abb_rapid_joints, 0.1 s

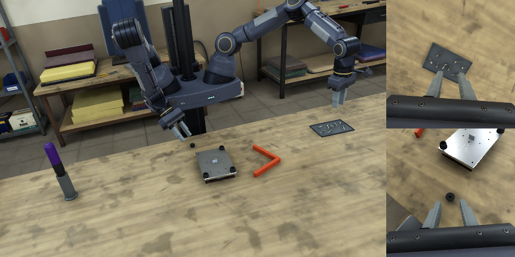R joints -2 58 -16 143 -28 -54 -25, 349 -113 45, 50 42 -76, 64 -77 0, 36. L joints 52 48 40 70 -51 69 14, 504 497 133, 0 0 -100, 34 -94 0, 30. Torso joints 536. Base. Camera 1398 -246 688, -85 14 -50, 23 97 -12
T_ROB_R: MoveAbsJ [-2.3,57.5,-15.6,142.9,-28.1,-54.5,-24.6], vmax, fine, tool0;
T_ROB_R: g_MoveTo 36.0;
T_ROB_L: MoveAbsJ [52.3,48.1,39.8,70.1,-51.1,68.6,13.9], vmax, fine, tool0;
T_ROB_L: g_MoveTo 30.2;
Set_torso [536.2];
Set_base [0.0,0.0,0.0];

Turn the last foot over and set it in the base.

T_ROB_R: MoveAbsJ [-2.4,57.7,-15.5,142.6,-27.9,-54.4,-24.5], vmax, fine, tool0;
Set_base [0.1,0.0,0.0];
